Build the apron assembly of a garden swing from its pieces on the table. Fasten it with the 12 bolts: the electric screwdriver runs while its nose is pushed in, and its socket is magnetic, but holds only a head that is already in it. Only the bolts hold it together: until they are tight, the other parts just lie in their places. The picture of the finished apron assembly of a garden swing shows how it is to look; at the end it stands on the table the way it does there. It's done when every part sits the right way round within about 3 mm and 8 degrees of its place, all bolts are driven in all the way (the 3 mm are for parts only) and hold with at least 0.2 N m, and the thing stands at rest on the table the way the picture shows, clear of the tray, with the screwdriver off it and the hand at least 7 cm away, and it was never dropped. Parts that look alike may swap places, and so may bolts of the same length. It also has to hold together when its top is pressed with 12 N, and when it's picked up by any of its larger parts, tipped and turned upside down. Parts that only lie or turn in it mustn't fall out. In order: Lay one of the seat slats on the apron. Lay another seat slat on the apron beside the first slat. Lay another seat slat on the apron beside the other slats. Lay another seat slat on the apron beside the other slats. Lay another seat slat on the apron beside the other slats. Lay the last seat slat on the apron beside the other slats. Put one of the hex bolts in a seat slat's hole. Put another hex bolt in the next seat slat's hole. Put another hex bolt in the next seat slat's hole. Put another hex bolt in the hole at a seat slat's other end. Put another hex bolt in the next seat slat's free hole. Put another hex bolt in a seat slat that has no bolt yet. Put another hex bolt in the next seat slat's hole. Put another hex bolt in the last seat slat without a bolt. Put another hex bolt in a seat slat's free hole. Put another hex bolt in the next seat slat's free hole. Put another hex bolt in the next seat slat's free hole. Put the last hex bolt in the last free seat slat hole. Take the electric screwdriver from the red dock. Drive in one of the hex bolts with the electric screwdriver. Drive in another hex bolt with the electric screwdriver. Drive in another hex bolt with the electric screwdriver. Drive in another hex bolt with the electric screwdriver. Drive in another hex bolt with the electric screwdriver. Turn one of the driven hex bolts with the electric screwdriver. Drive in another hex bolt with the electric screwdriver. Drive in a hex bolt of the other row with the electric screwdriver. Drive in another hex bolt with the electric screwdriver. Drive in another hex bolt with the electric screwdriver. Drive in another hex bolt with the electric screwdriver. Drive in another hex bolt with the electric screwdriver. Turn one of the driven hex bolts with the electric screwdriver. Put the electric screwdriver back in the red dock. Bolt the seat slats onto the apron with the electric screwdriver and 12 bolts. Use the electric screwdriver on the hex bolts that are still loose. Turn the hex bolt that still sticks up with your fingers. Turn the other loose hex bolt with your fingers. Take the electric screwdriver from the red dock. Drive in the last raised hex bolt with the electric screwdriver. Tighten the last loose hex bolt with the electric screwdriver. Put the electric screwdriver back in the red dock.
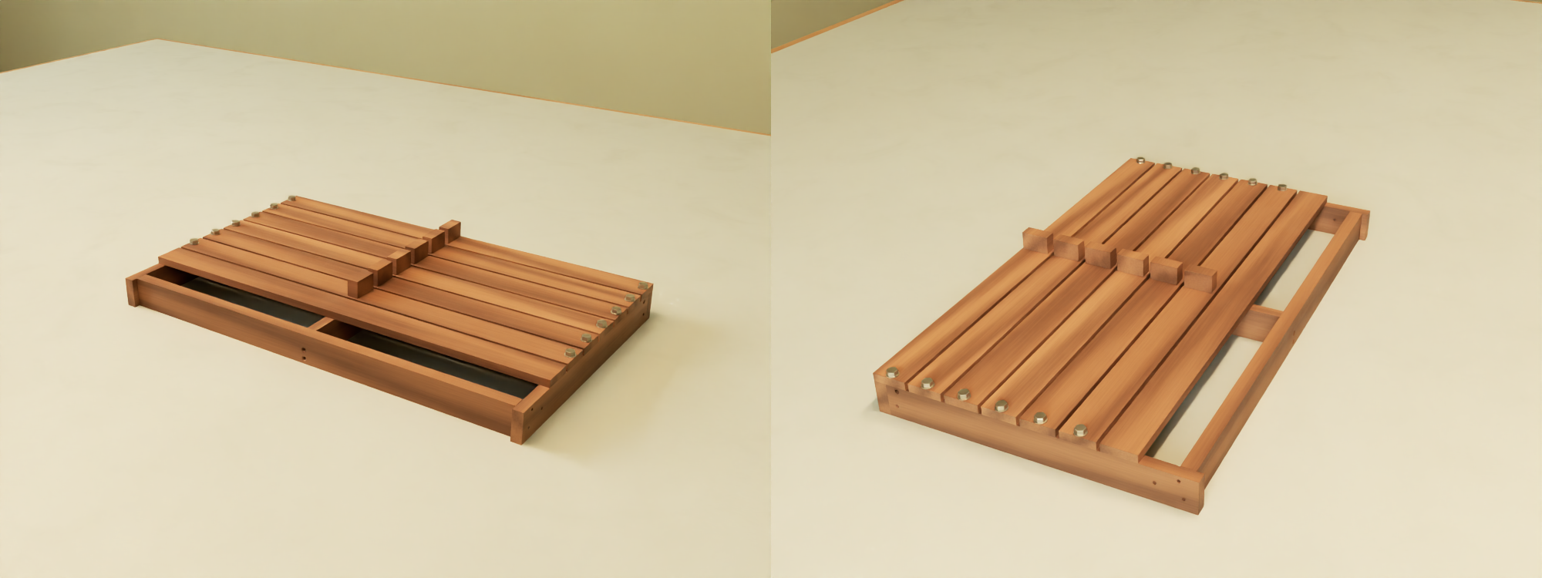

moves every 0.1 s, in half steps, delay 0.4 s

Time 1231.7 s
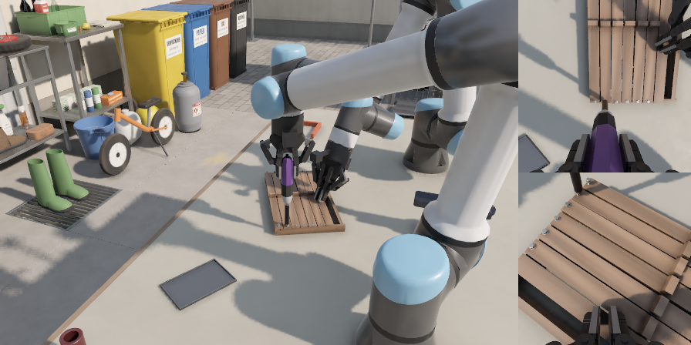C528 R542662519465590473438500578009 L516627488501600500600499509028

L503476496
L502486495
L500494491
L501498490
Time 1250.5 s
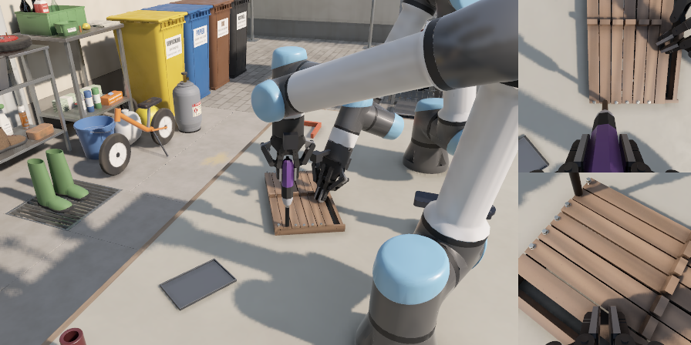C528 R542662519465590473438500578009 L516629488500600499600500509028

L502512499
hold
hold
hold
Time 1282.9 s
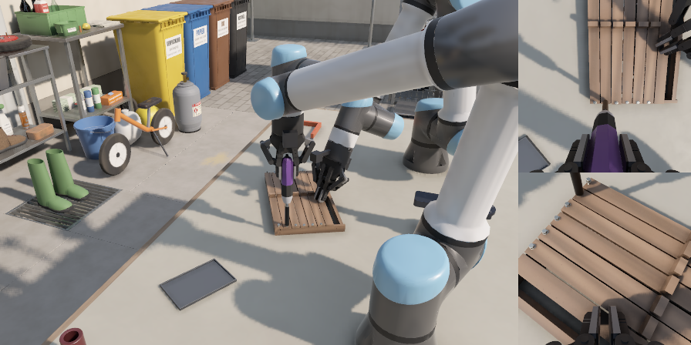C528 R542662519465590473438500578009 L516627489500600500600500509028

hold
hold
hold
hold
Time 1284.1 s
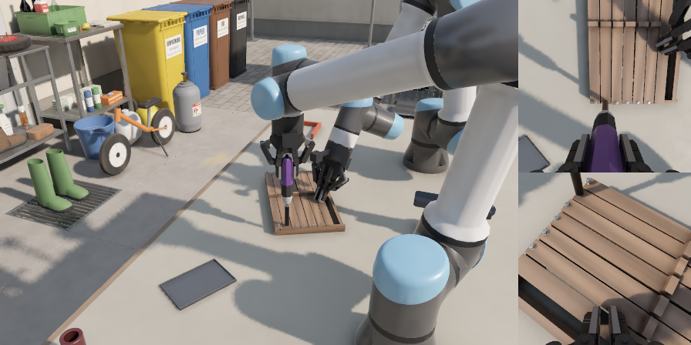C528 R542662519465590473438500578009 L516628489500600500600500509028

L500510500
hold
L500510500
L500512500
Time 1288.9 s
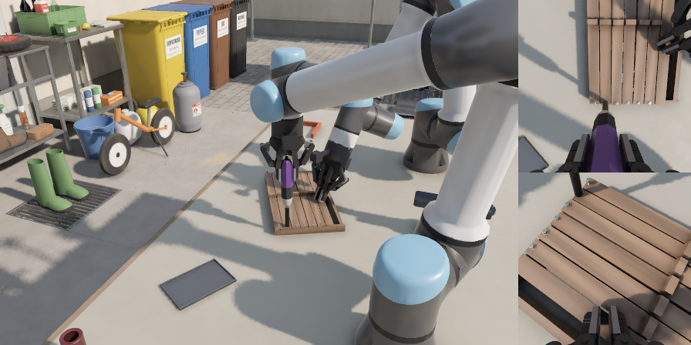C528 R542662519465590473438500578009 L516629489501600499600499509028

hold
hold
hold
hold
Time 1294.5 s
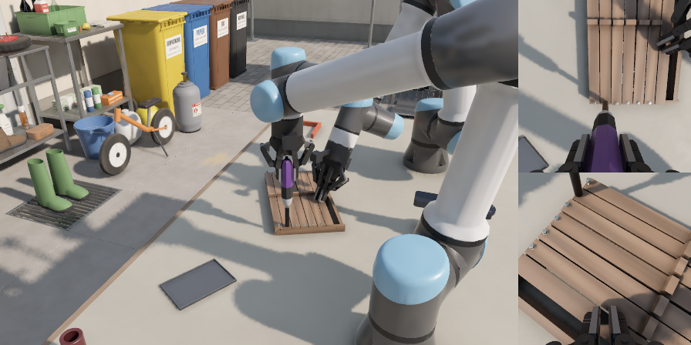C528 R542662519465590473438500578009 L516629489501600499600499509028

hold
hold
hold
hold
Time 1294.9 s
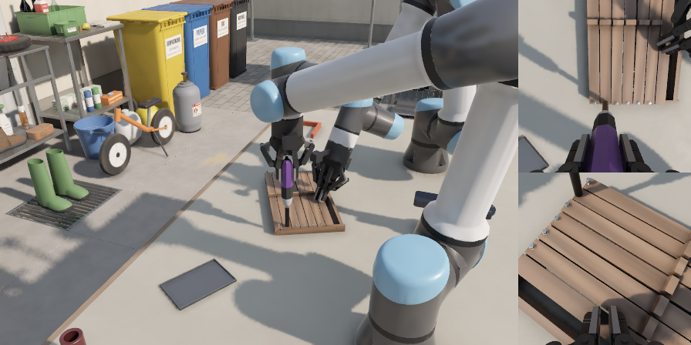C528 R542662519465590473438500578009 L516629489501600499600499509028

hold
hold
hold
hold
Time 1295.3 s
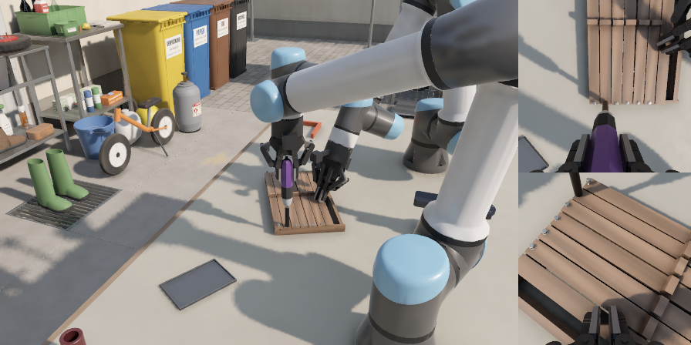C528 R542662519465590473438500578009 L516629489501600499600499509028

hold
hold
hold
hold
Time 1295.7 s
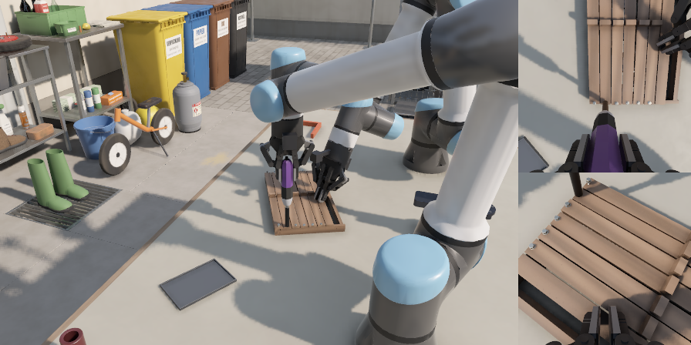C528 R542662519465590473438500578009 L516629489501600499600499509028

hold
hold
hold
hold
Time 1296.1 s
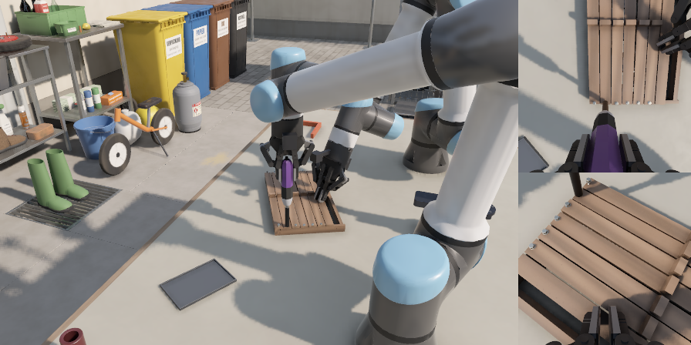C528 R542662519465590473438500578009 L516629489501600499600499509028

hold
hold
hold
hold
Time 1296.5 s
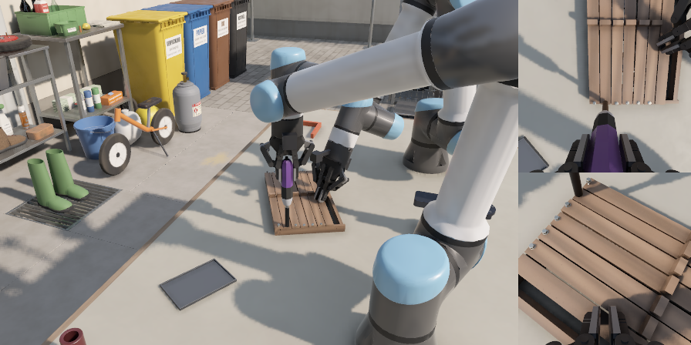C528 R542662519465590473438500578009 L516629489501600499600499509028

hold
hold
hold
hold
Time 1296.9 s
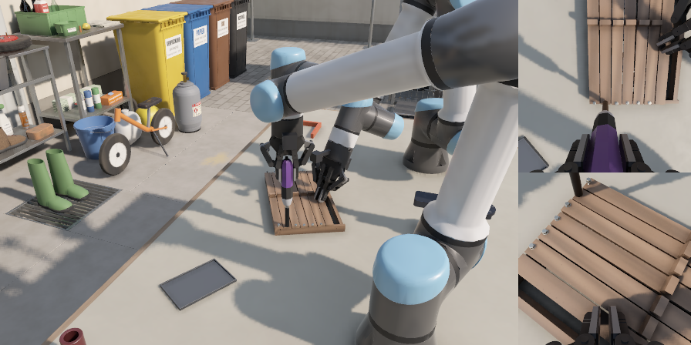C528 R542662519465590473438500578009 L516629489501600499600499509028

hold
hold
hold
hold
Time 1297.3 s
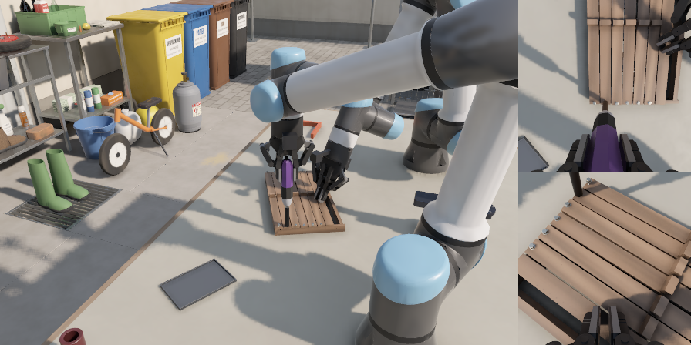C528 R542662519465590473438500578009 L516629489501600499600499509028

hold
hold
hold
hold
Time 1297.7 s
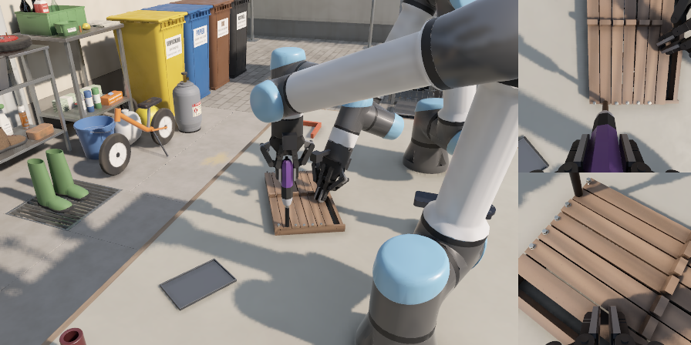C528 R542662519465590473438500578009 L516629489501600499600499509028

hold
hold
hold
hold
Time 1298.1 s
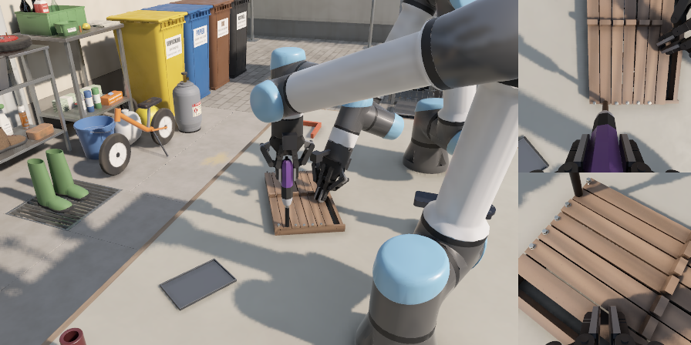C528 R542662519465590473438500578009 L516629489501600499600499509028

hold
hold
hold
hold
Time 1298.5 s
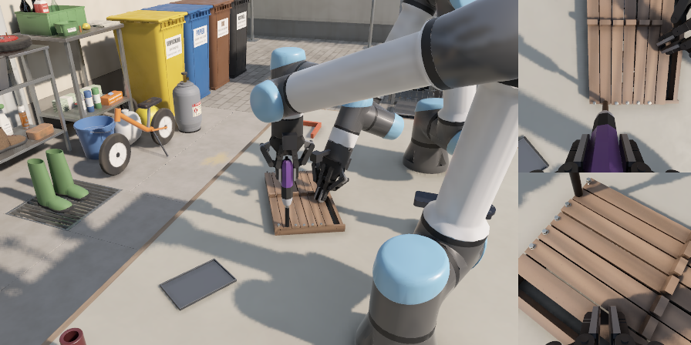C528 R542662519465590473438500578009 L516629489501600499600499509028

hold
hold
hold
hold
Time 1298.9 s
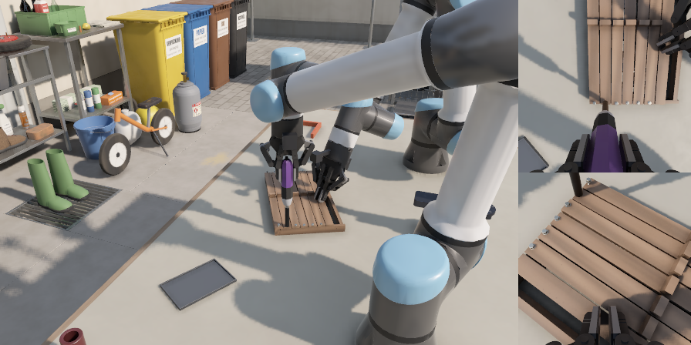C528 R542662519465590473438500578009 L516629489501600499600499509028

hold
hold
hold
hold
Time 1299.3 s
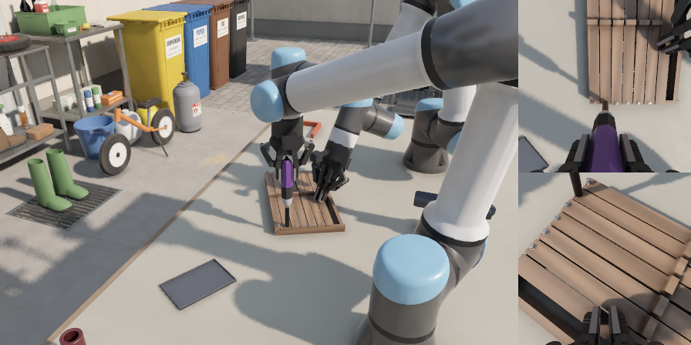C528 R542662519465590473438500578009 L516629489501600499600499509028

hold
hold
hold
hold
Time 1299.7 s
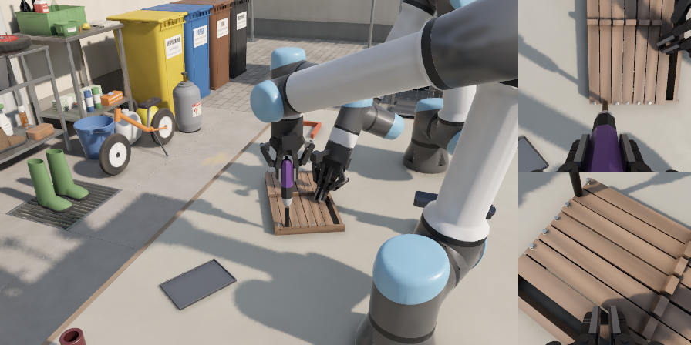C528 R542662519465590473438500578009 L516629489501600499600499509028

hold
hold
hold
hold
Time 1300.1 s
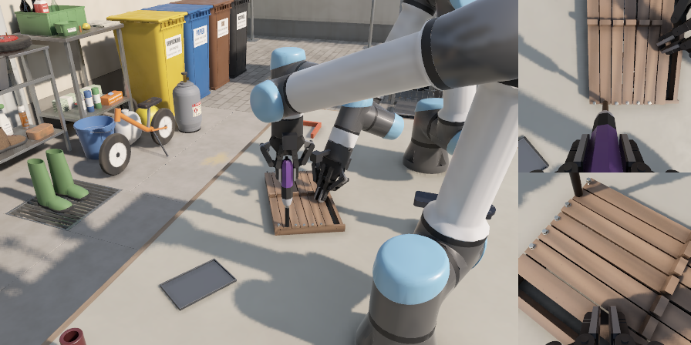C528 R542662519465590473438500578009 L516629489501600499600499509028

hold
hold
hold
hold
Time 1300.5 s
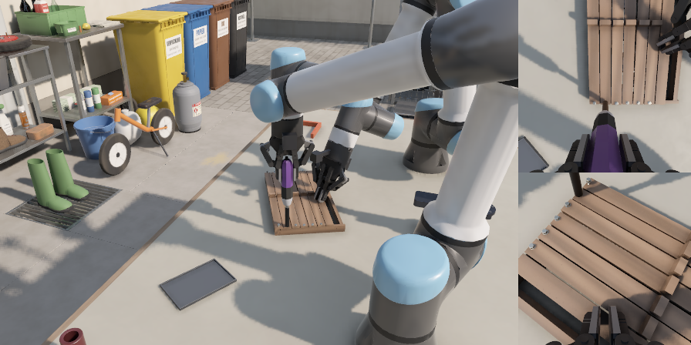C528 R542662519465590473438500578009 L516629489501600499600499509028

hold
hold
hold
hold
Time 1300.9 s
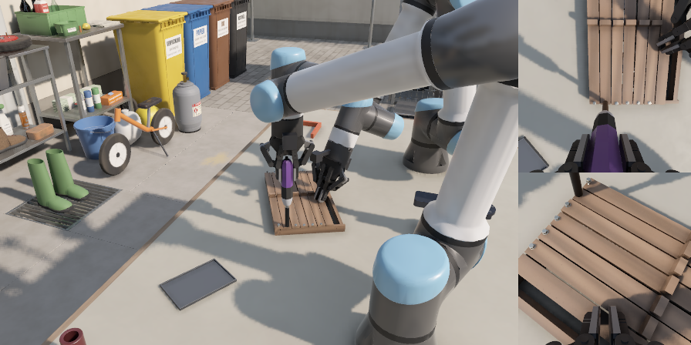C528 R542662519465590473438500578009 L516629489501600499600499509028

hold
hold
hold
hold
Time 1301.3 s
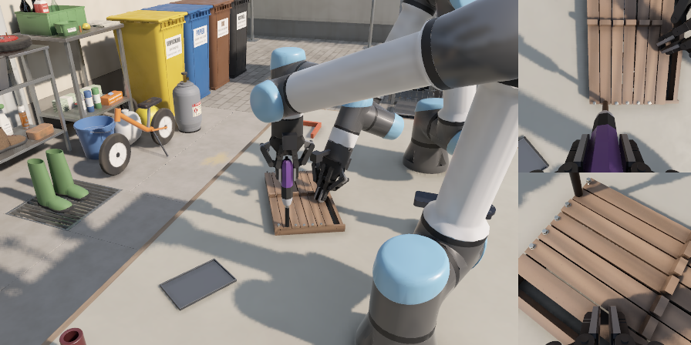C528 R542662519465590473438500578009 L516629489501600499600499509028

hold
hold
hold
hold
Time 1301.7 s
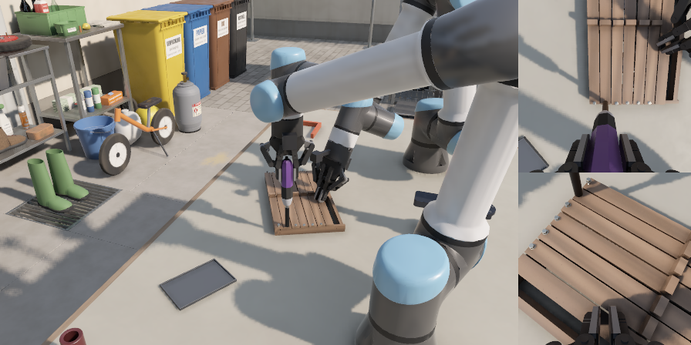C528 R542662519465590473438500578009 L516629489501600499600499509028

hold
hold
hold
hold
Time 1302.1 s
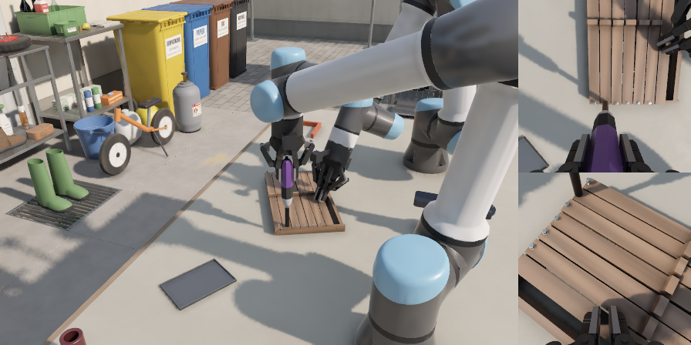C528 R542662519465590473438500578009 L516629489501600499600499509028

hold
hold
hold
hold
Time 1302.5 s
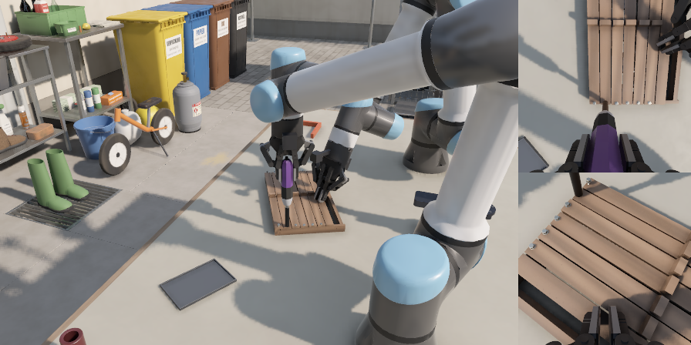C528 R542662519465590473438500578009 L516629489501600499600499509028

hold
hold
hold
hold
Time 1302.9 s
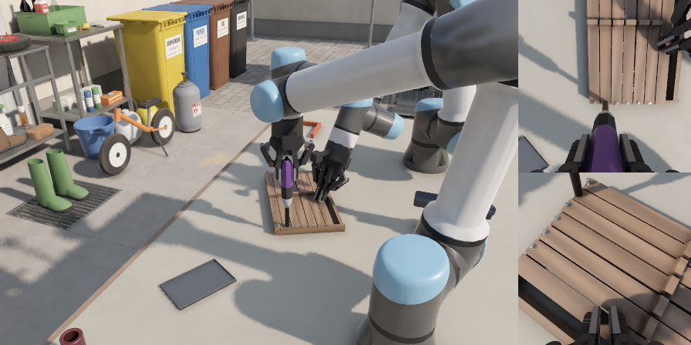C528 R542662519465590473438500578009 L516629489501600499600499509028

hold
hold
hold
hold
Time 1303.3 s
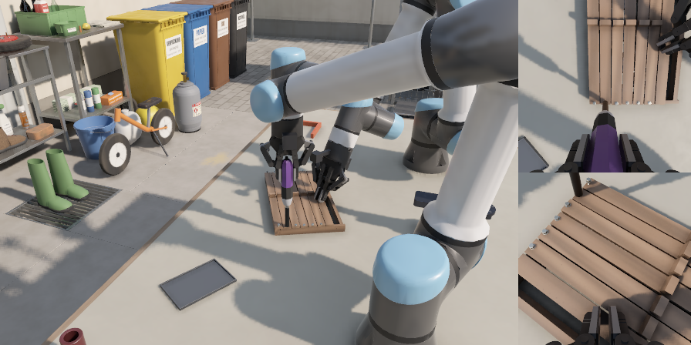C528 R542662519465590473438500578009 L516629489501600499600499509028

hold
hold
hold
hold
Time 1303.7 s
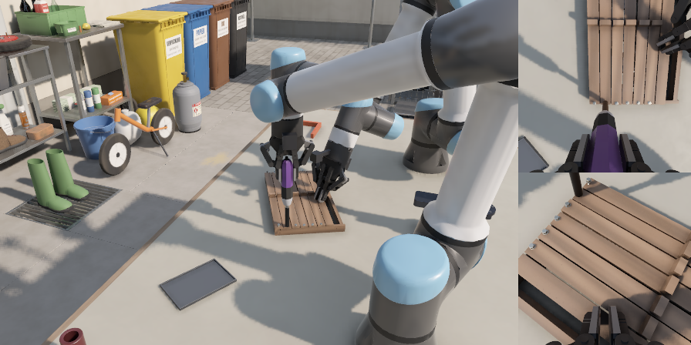C528 R542662519465590473438500578009 L516629489501600499600499509028

hold
hold
hold
hold
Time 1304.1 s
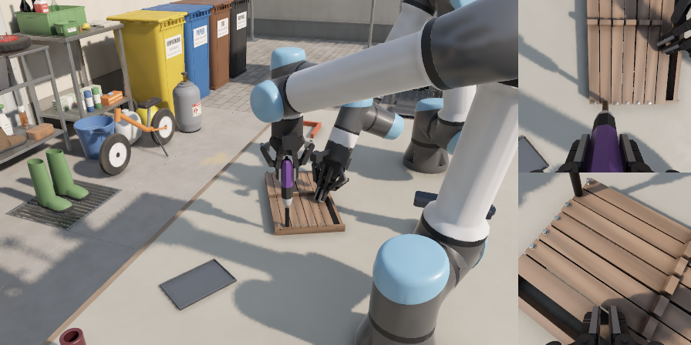C528 R542662519465590473438500578009 L516629489501600499600499509028

hold
hold
hold
hold
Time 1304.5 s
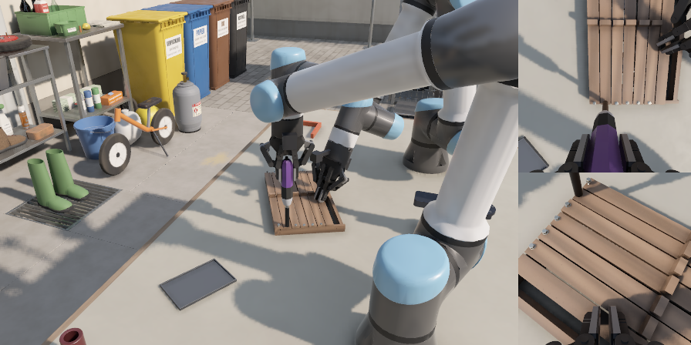C528 R542662519465590473438500578009 L516629489501600499600499509028

hold
hold
hold
hold
